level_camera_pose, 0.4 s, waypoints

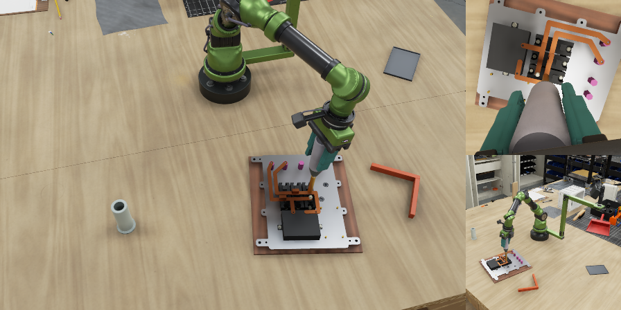R 201 836 630, -16 98 -8, -43 0 90, 40. Camera 1033, 0 79 61, 100 0 0
R550709407484598492457500590040

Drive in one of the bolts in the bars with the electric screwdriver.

R550710407485599493458501591030
